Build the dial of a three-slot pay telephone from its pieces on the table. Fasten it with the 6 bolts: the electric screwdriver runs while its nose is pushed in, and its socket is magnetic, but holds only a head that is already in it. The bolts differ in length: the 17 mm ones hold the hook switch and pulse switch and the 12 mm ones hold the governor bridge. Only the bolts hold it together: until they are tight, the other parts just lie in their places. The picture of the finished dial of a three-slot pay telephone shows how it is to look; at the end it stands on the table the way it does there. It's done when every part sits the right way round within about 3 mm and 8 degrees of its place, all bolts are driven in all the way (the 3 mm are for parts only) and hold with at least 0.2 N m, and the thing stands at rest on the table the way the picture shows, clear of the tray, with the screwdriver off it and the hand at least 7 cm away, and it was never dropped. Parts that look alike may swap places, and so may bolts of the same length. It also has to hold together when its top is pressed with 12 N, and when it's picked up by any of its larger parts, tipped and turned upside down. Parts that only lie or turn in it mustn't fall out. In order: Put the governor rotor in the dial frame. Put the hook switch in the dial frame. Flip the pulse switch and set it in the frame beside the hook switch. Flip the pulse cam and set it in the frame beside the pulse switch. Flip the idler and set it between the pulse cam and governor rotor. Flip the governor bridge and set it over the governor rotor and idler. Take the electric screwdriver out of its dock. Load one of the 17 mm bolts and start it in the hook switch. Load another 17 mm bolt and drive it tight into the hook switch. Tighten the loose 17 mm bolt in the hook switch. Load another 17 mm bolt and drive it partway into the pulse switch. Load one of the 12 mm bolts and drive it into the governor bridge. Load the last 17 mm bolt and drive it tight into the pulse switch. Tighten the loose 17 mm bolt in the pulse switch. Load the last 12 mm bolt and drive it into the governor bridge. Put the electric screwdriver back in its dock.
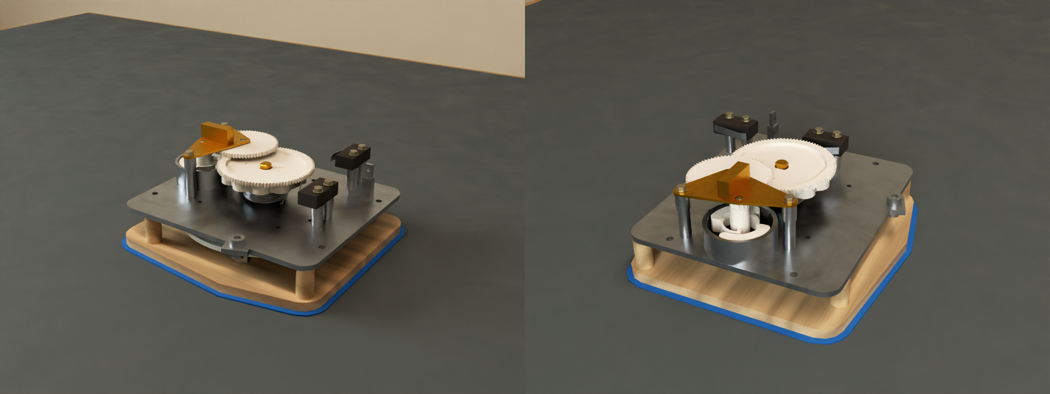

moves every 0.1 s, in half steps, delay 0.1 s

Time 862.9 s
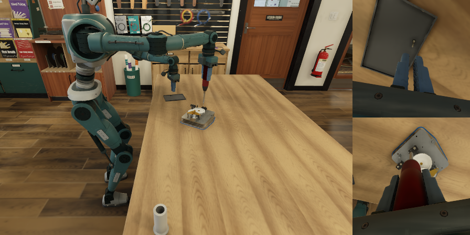C530 R539594517499600500552500414035e477541475 L493643590500600500458500591009e428585629

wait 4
R500500500
R500504502
R500508502
R500508502
R500506502
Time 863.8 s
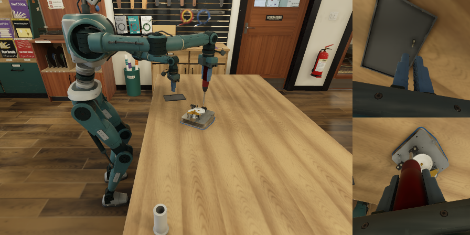C530 R539595518499600500552500414035e477542476 L493643590500600500458500591009e428585629

R500504502
R500502500
R500502500
R500502500
R498502500
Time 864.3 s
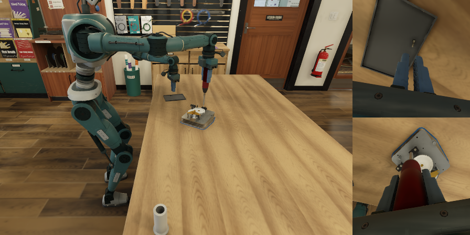C530 R540597518500600500552500414035e477543476 L493643590500600500458500591009e428585629

R498502500
R500502498
R500502498
hold
R498500500
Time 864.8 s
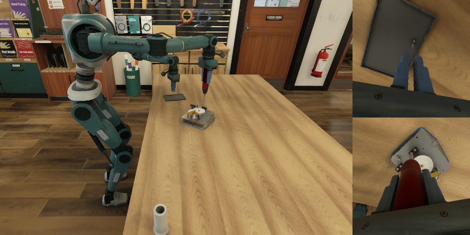C530 R540598518499600500552500414035e477543476 L493643590500600500458500591009e428585629

R500502500
R500502498
R500502498
R500496500
hold
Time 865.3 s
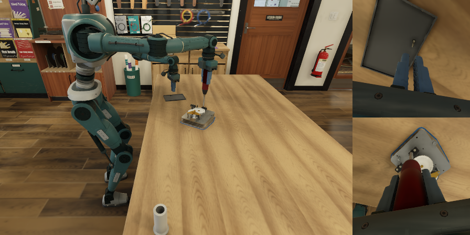C530 R539599517500600500552500414035e477544476 L493643590500600500458500591009e428585629

hold
hold
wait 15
R498498500
hold
R500500500
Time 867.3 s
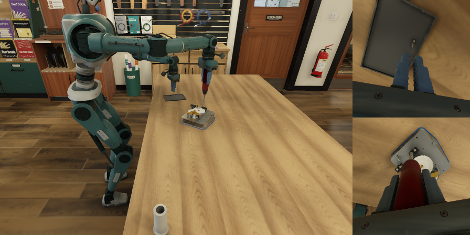C530 R539599517499600500551500414035e477544476 L493643590500600500458500591009e428585629

R500502500
hold
R500498500
hold
hold
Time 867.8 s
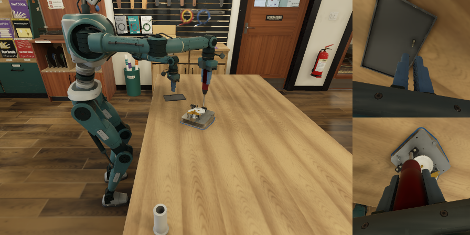C530 R539599517500600500552500414035e477544476 L493643590500600500458500591009e428585629

hold
hold
hold
hold
hold
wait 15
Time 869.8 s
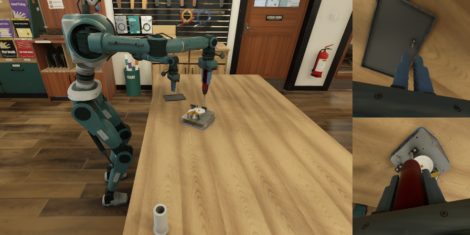C530 R540599517499600500551500414035e477544476 L493643590500600500458500591009e428585629

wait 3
R498500500
R498502500
R500508500
R500512500
R500514500
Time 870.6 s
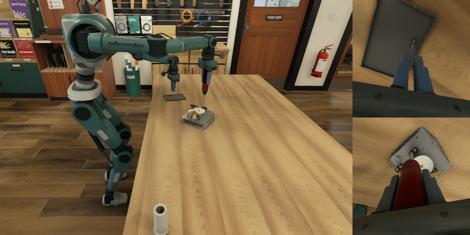C530 R539599517500600500551500414035e477544476 L493643590500600500458500591009e428585629

R500512500
R500512500
hold
hold
hold
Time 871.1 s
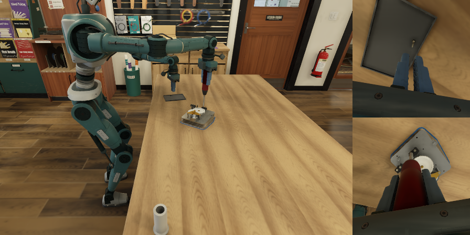C530 R539600517500600500551500414035e477544476 L493643590500600500458500591009e428585629

hold
R500512500
hold
hold
hold
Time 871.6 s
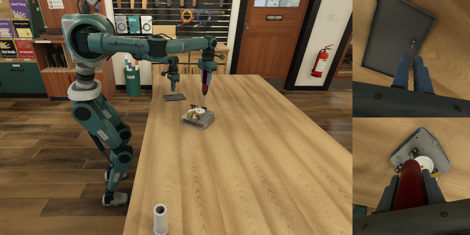C530 R539600517500600500551500414035e477544476 L493643590500600500458500591009e428585629

hold
R500512500
hold
hold
hold
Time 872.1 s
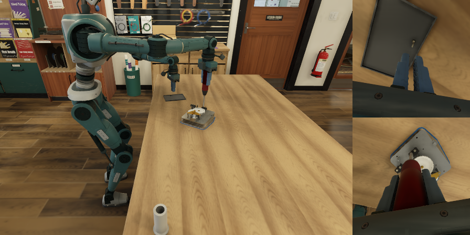C530 R539601517500600500552500414035e477544476 L493643590500600500458501591009e428585629

hold
hold
hold
hold
R500512500
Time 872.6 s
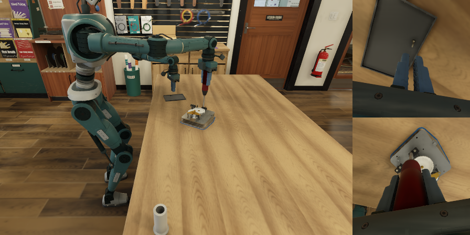C530 R539601517500600500552500414035e477544476 L493643590500600500458500591009e428585629

hold
hold
hold
hold
R500512500
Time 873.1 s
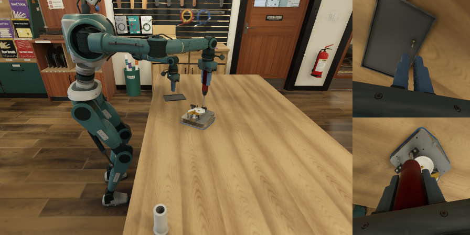C530 R539601517500600500552500414035e477545476 L493643590500600500458500591009e428585629

hold
hold
hold
R500512500
hold
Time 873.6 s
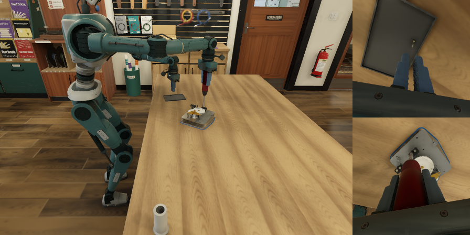C530 R539601518500600500552500414035e477545476 L493643590500600500458500591009e428585629

hold
R500512500
hold
hold
R500512500
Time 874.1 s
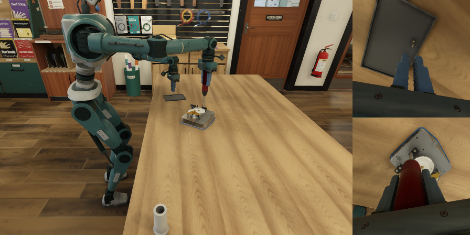C530 R539601518500600500552500414035e477545476 L493643590500600500458500591009e428585629

hold
hold
R498512500
hold
R500512500
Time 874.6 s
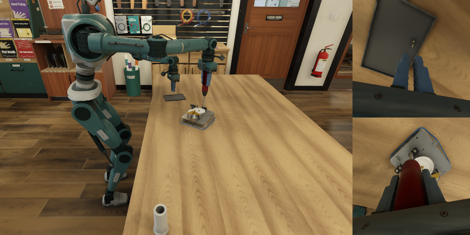C530 R539602518500600500551500414035e477545476 L493643590500600500458500591009e428585629

hold
R500512500
hold
hold
R500512500
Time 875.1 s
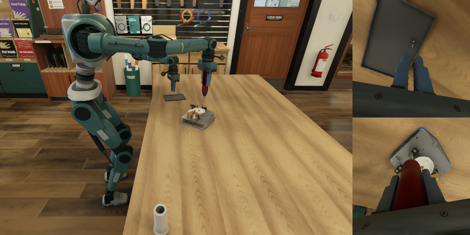C530 R539602518500600500552500414035e477545476 L493643590500600500458500591009e428585629

hold
hold
R500512500
hold
hold
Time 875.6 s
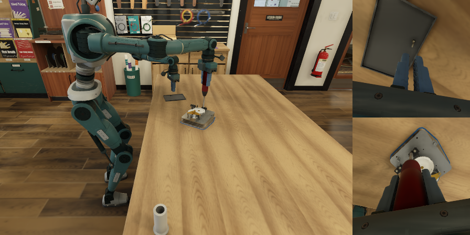C530 R539602517500600500552500414035e477545476 L493643590500600500458501591009e428585629

hold
hold
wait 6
R500506500
R500500500
R500492500
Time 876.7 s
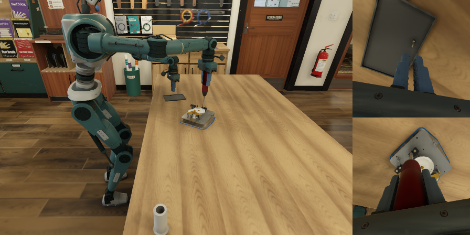C530 R539601518500600500552500414035e477545476 L493643590500600500458500591009e428585629

R500486500
R500482500
R500476500
R504482498
R510492495
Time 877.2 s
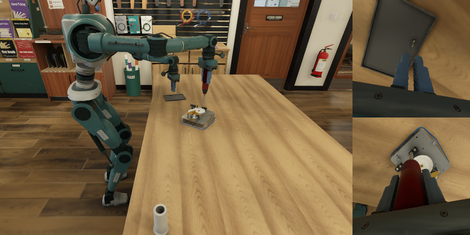C530 R539598517500600500551500414035e477543476 L493643590500600500458500591009e429585629

R513498493500500498500
R511498493
R508500493
R504502496
R500502500
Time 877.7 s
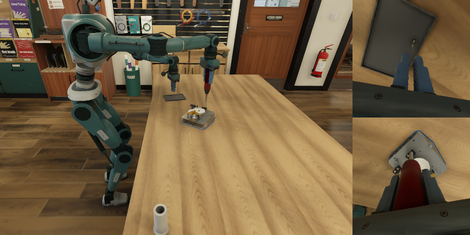C530 R542598516500600500551500414035e477543477 L493643590500600500458500591009e429585629

hold
hold
R500498500
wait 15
R498500500
R500502500
R500502498
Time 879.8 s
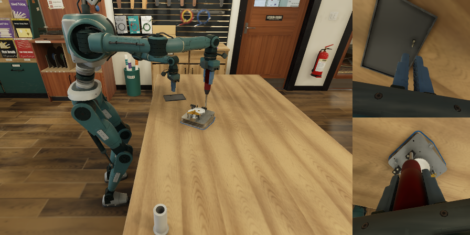C530 R542599516500600500552500414035e477543477 L493643590500600500458500591009e429585629

R500502500
R498502500
hold
R500504500
R500506500
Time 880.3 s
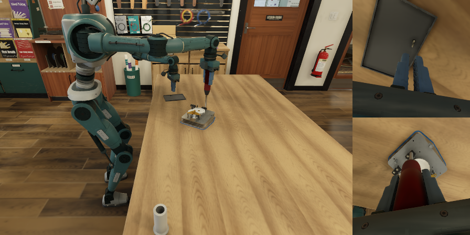C530 R542600516501600500552499414035e477544477 L493643590500600500458500591009e428585629

R500504500
R500506500
R500508498
hold
hold
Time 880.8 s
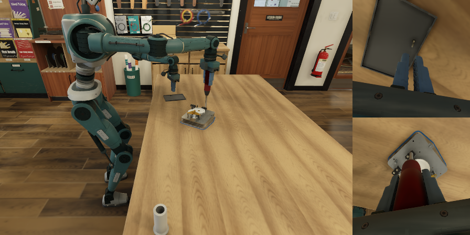C530 R542600516501600500552500414035e477544477 L493643590500600500458500591009e428585629

hold
hold
hold
hold
hold
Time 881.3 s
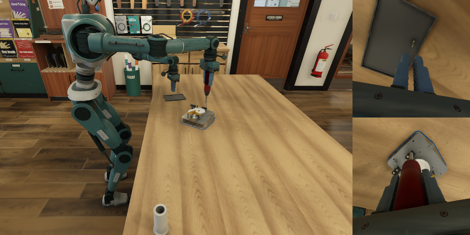C530 R542600516501600500552500414035e477544477 L493643590500600500458500591009e428585629

hold
hold
hold
hold
hold
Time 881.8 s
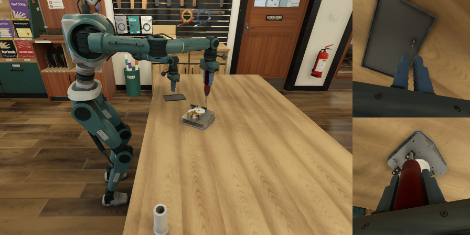C530 R542600516501600500552500414035e477544477 L493643590500600500458500591009e428585629

hold
hold
hold
hold
hold
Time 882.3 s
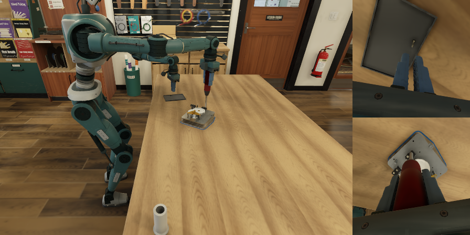C530 R542600516501600500552500414035e477544477 L493643590500600500458500591009e428585629

hold
hold
hold
hold
R500508500
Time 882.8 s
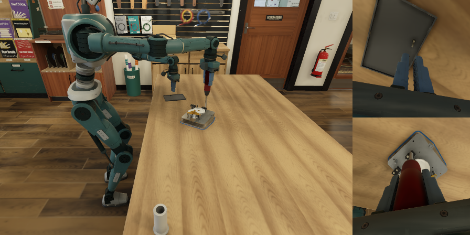C530 R542600516501600500552500414035e477544477 L493643590500600500458500591009e428585629

R500512500
R500512500
hold
R500510500
hold
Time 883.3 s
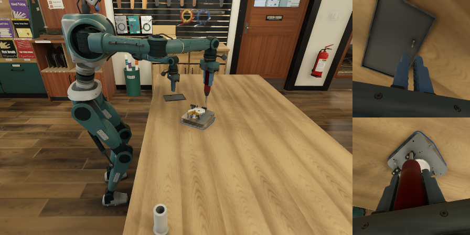C530 R542601516501600500552499414035e477544477 L493643590500600500458500591009e428585629

R500510500
hold
R500510500
hold
R500510500
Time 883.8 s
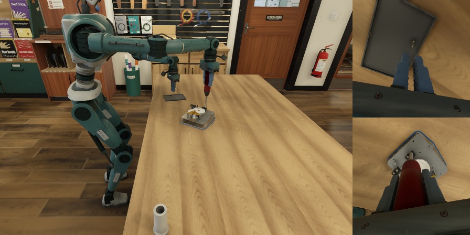C530 R542601516501600500552499414035e477545477 L493643590500600500458500591009e428585629

hold
R500510500
hold
R500512500
hold
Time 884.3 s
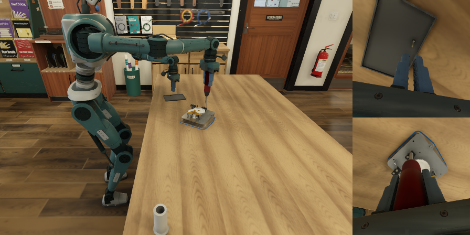C530 R542601516501600500552499414035e477545477 L493643590500600500458500591009e428585629

hold
hold
hold
hold
hold
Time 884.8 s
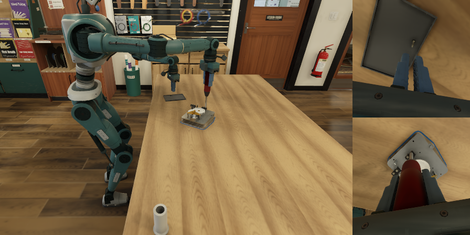C530 R542602516501600500552499414035e477545477 L493643590500600500458500591009e428585629

R500510500
hold
R500512500
hold
hold
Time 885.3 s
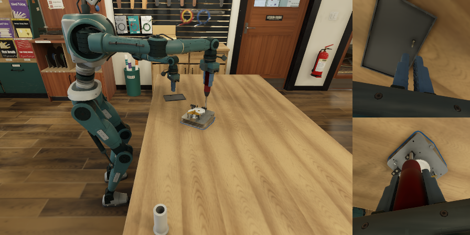C530 R542602516501600500552499414035e477545478 L493643590500600500458500591009e428585629

hold
hold
hold
hold
hold
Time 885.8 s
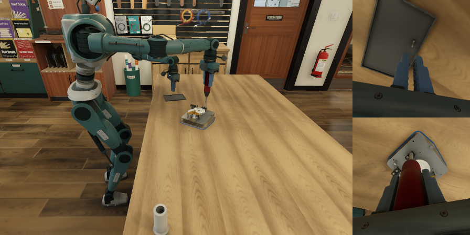C530 R542602516501600500552499414035e477545478 L493643590500600500458500591009e428585629

hold
hold
hold
hold
hold
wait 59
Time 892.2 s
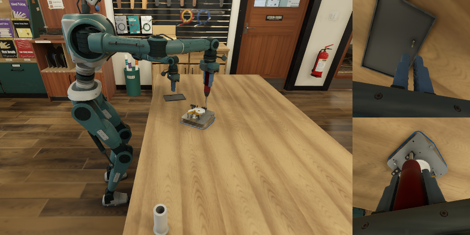C530 R542602516501600500552499414035e477545478 L493643590500600500458500591009e428585629

hold
hold
hold
hold
hold
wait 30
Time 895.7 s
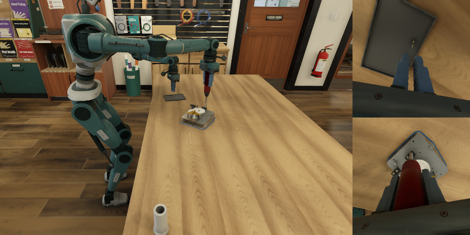C530 R542602516501600500551499414035e477545478 L493643590500600500458500591009e428585629

hold
hold
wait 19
L500500500500500500491
R500508500 L494506496500506500500
R500504500 L485512493500518500500
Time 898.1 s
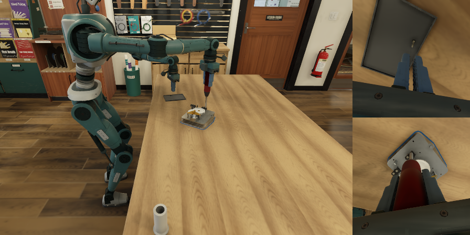C530 R542602516501600500551499414035e477545478 L493643590500600499459501591003e428585629

R500494500 L479520492500526500500
R500482500 L479522492500528500500
R500470498 L483524493500520500500
R500454498 L492520497500510500500
R500452500 L496516498
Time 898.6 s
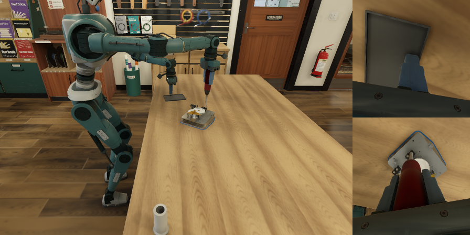C530 R542598515500600500551500414035e477543477 L489648588500600500477501597000e426587631

R500460500 L500512498
R500468500 L500508500
R498478500 L500506502
R498488500 L500504500
L498502496
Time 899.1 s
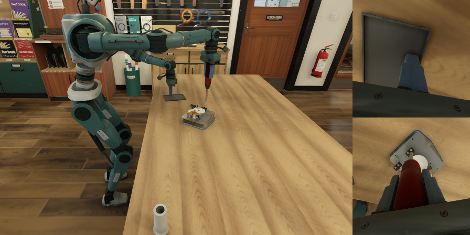C530 R542590515500600500552500414035e477539477 L489650588500600500477501597000e426588630

L497502492
L495504488
L495504488
L495502486
L495502486
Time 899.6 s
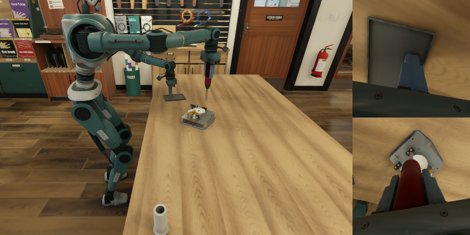C530 R542590515500600500552500414035e477539477 L488650586500600500477500597000e426588629

L495502486
L495502488
L497502488
L497500492
L500498496
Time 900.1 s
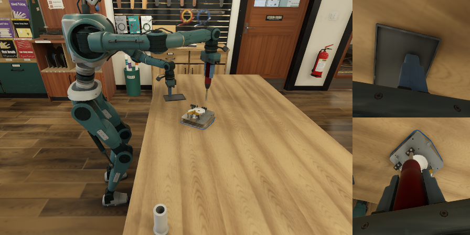C530 R542590515500600500552500414035e477539477 L487650583500600500477500597000e426589627

L500492500
L500486500
L500486500
hold
hold
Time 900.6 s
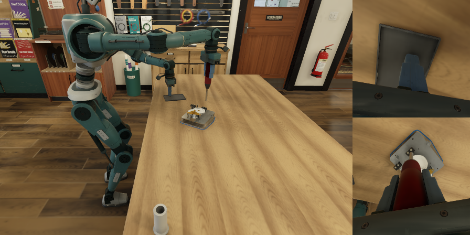C530 R542590515500600500552500414035e477539477 L487648582500600500477500597000e426589628

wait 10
L500498500
L500496500
L502492502
L504488506500494500500
L509484509500490500514
L513484511500486500510
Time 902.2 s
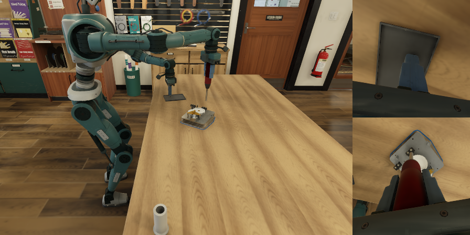C530 R542590515500600500552500414035e477539477 L488647583500600500476500597000e427588628

L515486513500484500500
L517490513500482500500
L515492513500482500500
L511494511500486500500
L509498507500492500500
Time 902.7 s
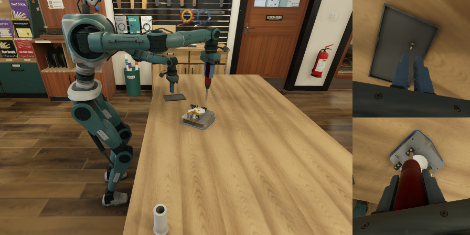C530 R542590515500600500552500414035e477539477 L491643586500600499462500593010e428587628

L504500504500496500500
hold
hold
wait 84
L498502498500502500500
L496506496500506500500
